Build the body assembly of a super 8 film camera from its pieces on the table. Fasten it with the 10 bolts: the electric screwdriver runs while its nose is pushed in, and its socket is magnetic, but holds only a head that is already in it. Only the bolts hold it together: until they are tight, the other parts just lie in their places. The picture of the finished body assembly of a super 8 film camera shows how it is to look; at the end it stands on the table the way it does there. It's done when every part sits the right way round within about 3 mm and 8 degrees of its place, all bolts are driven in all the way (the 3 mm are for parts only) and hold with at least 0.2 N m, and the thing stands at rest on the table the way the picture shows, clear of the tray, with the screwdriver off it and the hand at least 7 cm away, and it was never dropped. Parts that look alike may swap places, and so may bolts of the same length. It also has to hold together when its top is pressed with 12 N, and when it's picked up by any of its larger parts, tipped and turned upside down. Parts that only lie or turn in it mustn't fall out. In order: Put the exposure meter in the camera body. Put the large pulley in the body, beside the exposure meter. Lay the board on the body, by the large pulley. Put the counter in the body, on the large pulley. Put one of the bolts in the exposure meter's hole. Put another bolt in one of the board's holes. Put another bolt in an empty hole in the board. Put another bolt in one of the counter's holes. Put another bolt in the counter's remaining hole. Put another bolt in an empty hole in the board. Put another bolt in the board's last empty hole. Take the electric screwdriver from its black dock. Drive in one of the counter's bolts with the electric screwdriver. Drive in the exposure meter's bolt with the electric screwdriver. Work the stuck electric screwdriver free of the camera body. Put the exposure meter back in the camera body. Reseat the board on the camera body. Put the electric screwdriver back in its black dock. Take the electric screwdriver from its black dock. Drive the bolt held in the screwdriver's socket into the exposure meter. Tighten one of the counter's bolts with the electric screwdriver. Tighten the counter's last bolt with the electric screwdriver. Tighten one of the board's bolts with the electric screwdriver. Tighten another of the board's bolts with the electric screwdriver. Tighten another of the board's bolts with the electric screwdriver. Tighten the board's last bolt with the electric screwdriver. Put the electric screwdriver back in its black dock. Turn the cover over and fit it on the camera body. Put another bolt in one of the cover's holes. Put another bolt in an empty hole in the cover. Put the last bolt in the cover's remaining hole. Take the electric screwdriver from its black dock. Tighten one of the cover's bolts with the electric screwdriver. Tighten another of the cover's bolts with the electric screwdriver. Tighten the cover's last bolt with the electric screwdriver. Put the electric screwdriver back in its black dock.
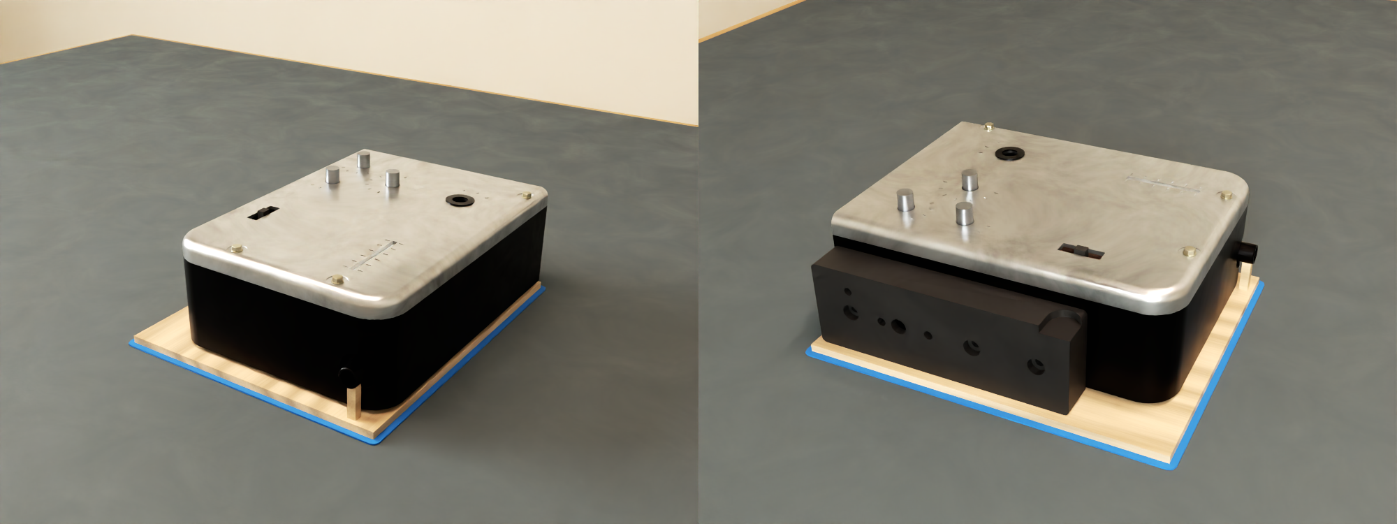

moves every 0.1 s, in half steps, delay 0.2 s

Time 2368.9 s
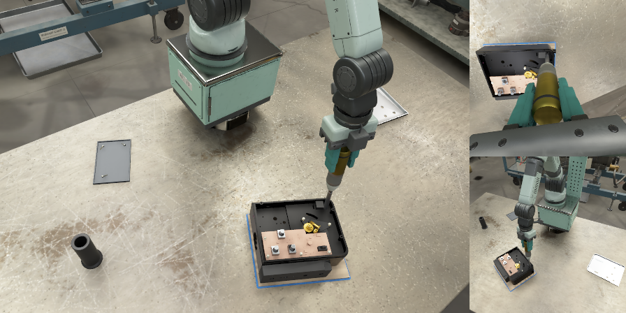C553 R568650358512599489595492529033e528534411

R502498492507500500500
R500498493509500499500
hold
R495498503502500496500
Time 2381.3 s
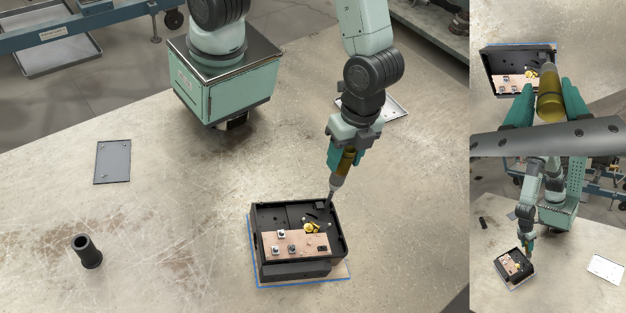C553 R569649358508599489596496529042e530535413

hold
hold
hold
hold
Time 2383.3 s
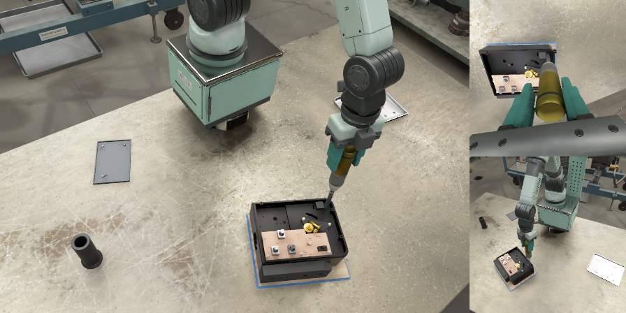C553 R569649358508599489596496529042e530535413

hold
hold
hold
hold
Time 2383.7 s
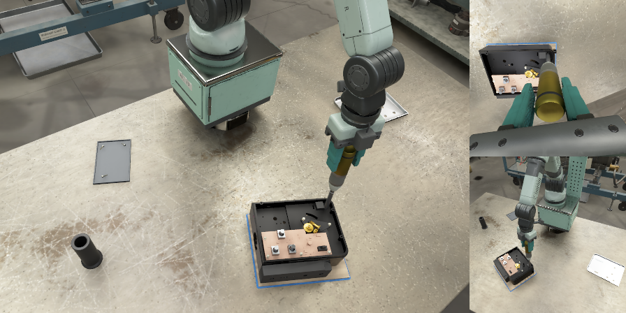C553 R569649358508599489596496529042e530535413

hold
hold
hold
hold
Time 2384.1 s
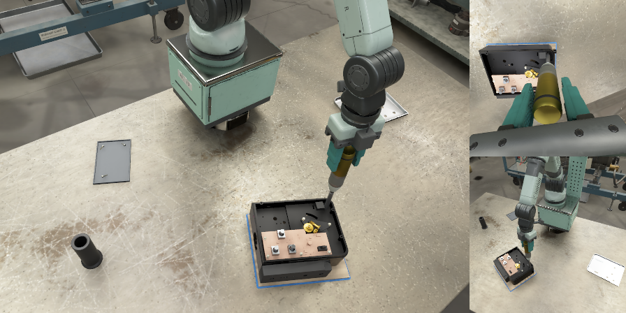C553 R569649358508599489596496529042e530535413

hold
hold
hold
hold
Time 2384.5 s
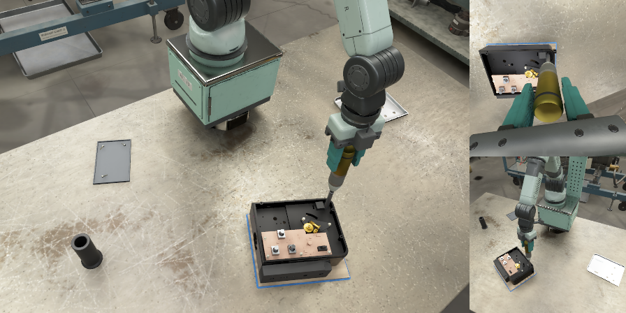C553 R569649358508599489596496529042e530535413

hold
hold
hold
hold
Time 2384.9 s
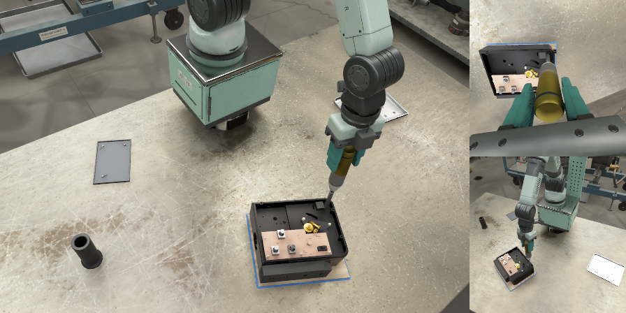C553 R569649358508599489596496529042e530535413

hold
hold
hold
hold
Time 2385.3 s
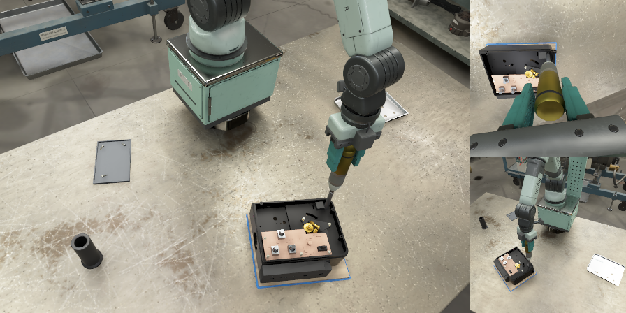C553 R569649358508599489596496529042e530535413

hold
hold
hold
hold
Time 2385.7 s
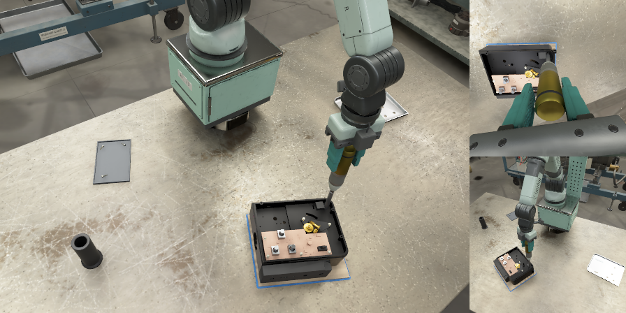C553 R569649358508599489596496529042e530535413

hold
hold
hold
hold
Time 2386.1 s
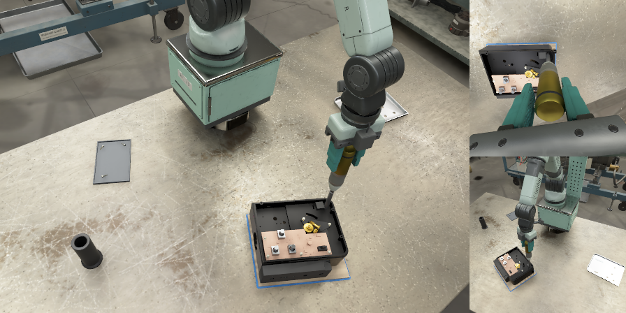C553 R569649358508599489596496529042e530535413

hold
hold
hold
hold
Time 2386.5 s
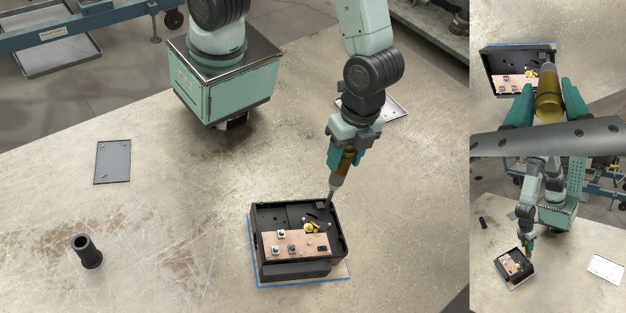C553 R569649358508599489596496529042e530535413

hold
hold
hold
hold
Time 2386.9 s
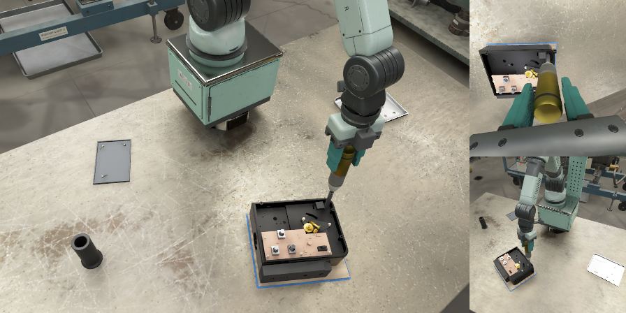C553 R569649358508599489596496529042e530535413

hold
hold
hold
hold
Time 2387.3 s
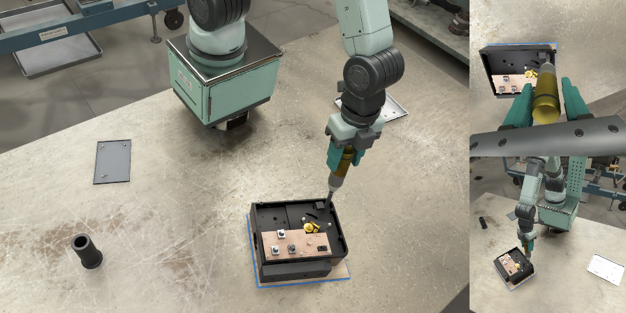C553 R569649358508599489596496529042e530535413

hold
hold
hold
hold
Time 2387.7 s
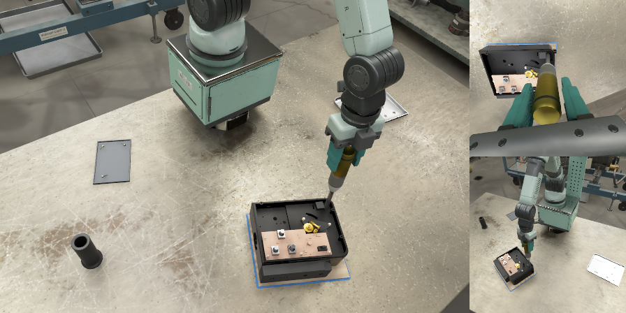C553 R569649358508599489596496529042e530535413

hold
hold
hold
hold
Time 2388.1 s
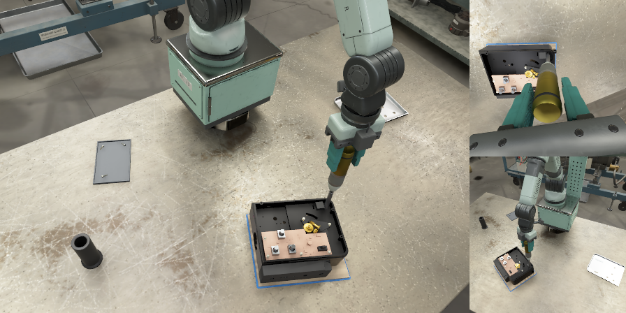C553 R569649358508599489596496529042e530535413

hold
hold
hold
hold
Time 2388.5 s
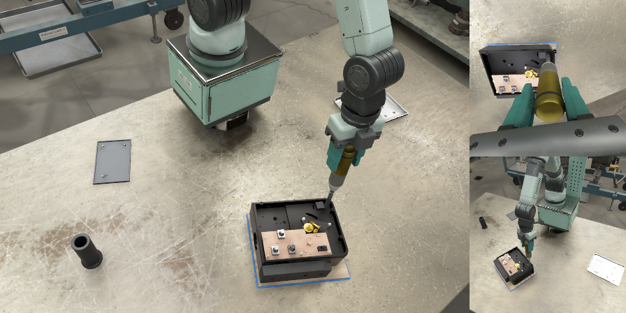C553 R569649358508599489596496529042e530535413

hold
hold
hold
hold
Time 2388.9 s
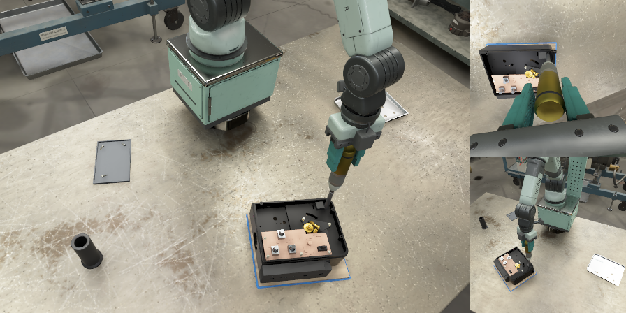C553 R569649358508599489596496529042e530535413

hold
hold
hold
hold
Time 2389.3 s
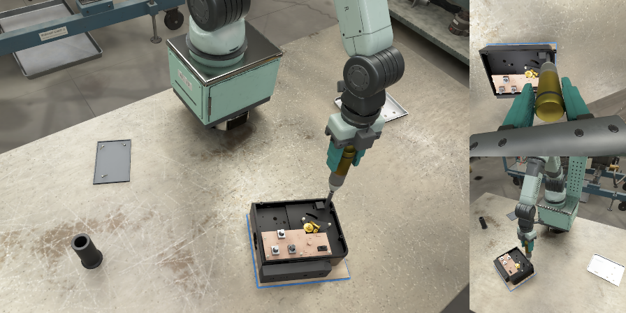C553 R569649358508599489596496529042e530535413

hold
hold
hold
hold
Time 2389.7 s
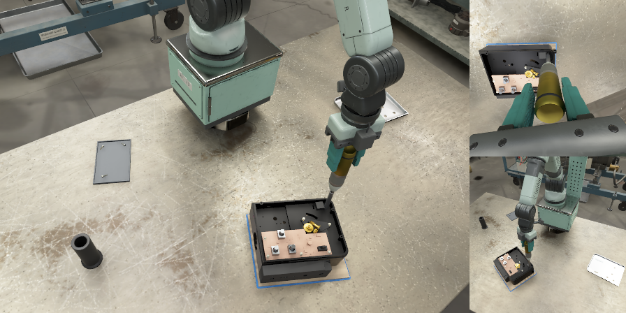C553 R569649358508599489596496529042e530535413

hold
hold
hold
hold
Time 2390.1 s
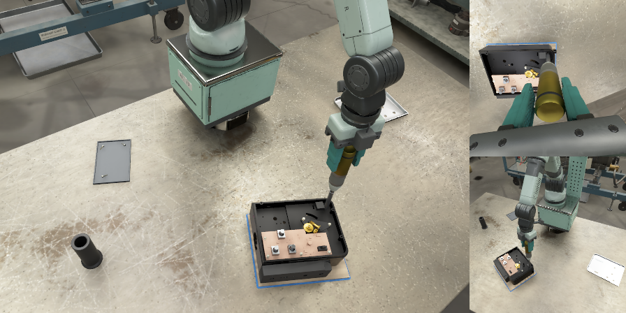C553 R569649358508599489596496529042e530535413

hold
hold
hold
hold
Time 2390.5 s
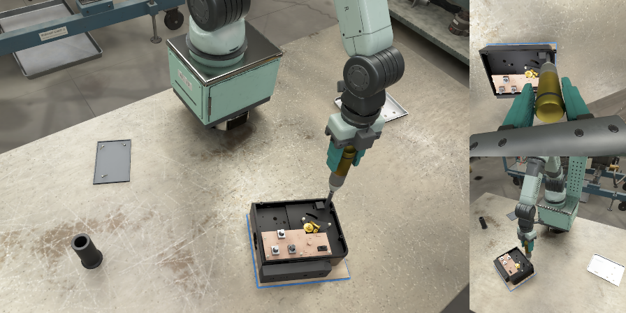C553 R569649358508599489596496529042e530535413

hold
hold
hold
hold
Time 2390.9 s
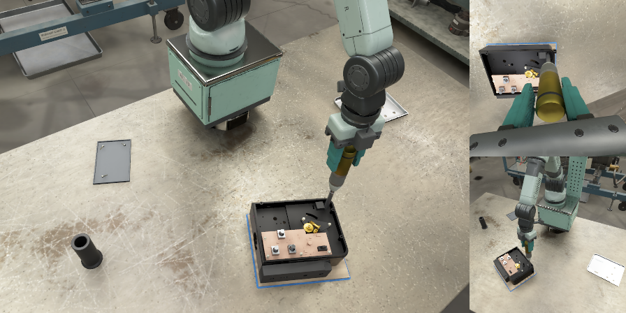C553 R569649358508599489596496529042e530535413

hold
hold
hold
R500502500500488500500
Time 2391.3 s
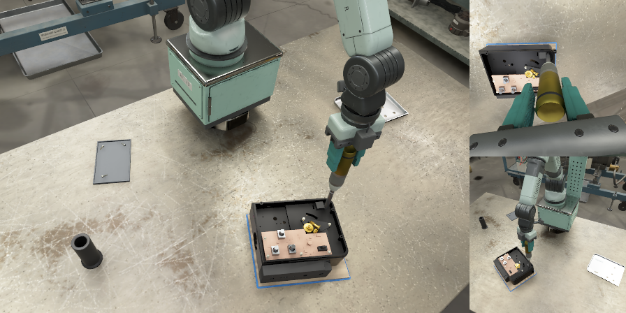C553 R569649358508599489596496529042e530535413

R502506499498474501500
R500506500499466503500
R501506502499466503500
R500504500499466503500
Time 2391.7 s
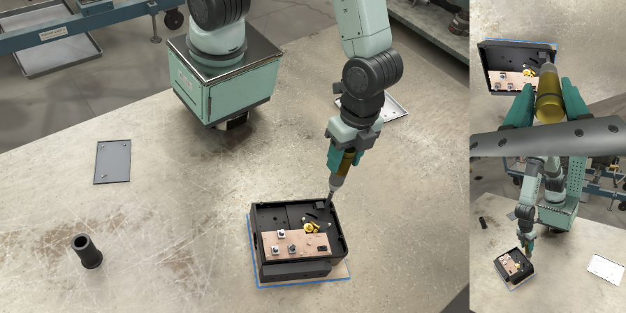C553 R569650358509599490591496541042e529535412

R501506502499464503500
R502506499499464503500
R502506499499466503500
R500504500499466503500
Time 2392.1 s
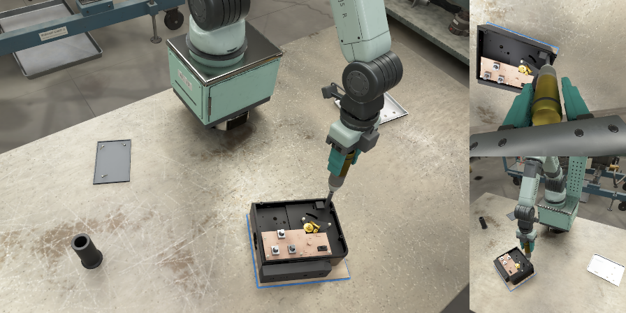C553 R569651358509599492577499563042e528536409

R500504500499466503500
R500506500498466501500
R502506499498464501500
R502506499498464504500
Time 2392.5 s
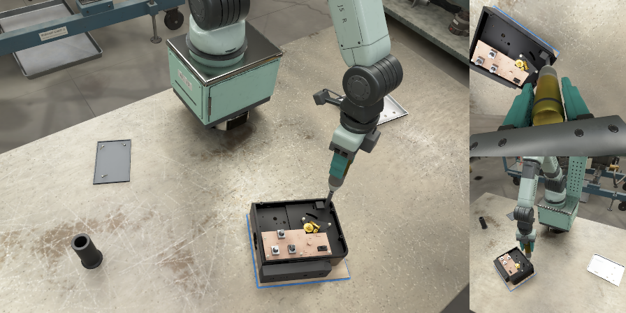C553 R569652358509599493559500581042e527536407

R500506500499466503500
R500506500499466503500
R500506500499466503500
R501506502499466503500
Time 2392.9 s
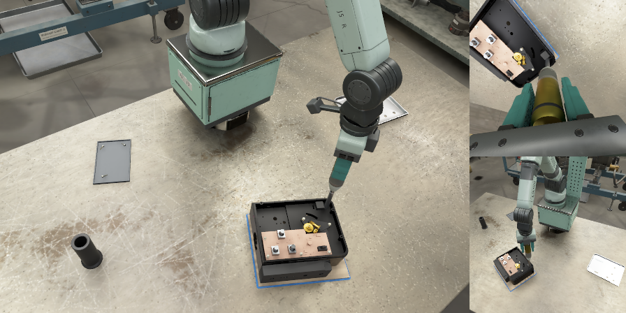C553 R570653358508600495536502593042e525537404

R500506500499466503500
R500506500499466503500
R500506500498468501500
R500504500498476501500
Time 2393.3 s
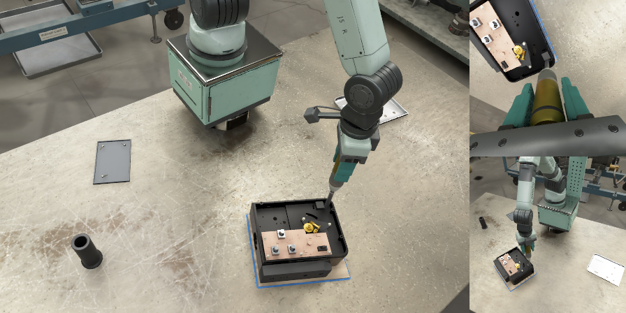C553 R570655358507600496510503599042e524539402

hold
hold
hold
hold
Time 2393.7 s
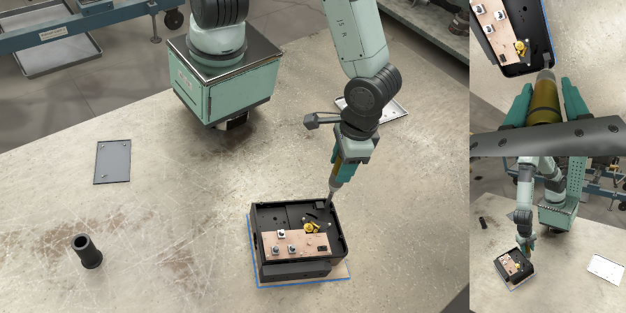C553 R570655358507600496497504600042e523539400

hold
hold
hold
hold
